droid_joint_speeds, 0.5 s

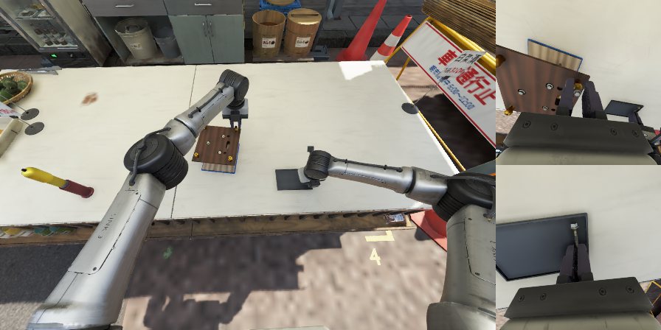R joints 73 49 -102 107 63 -75 61, 473 -266 19, 8 -13 -99, 7 -99 14, 4. L joints 79 -2 -77 36 72 -90 37, 685 27 148, -1 3 -100, 1 -100 -3, 17. Torso joints 301. Base. Head -2 63. Camera 223 -3 670, 45 -2 -89, -4 -100 0

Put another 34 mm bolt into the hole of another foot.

[0.03, 0.01, 0.04, 0.03, 0.05, -0.04, 0.04, 0.96, 0.00, 0.10, 0.03, 0.21, 0.01, -0.02, 0.11, 0.79, 0.000, 0.000, 0.000, 0.000, 0.00, 0.00]
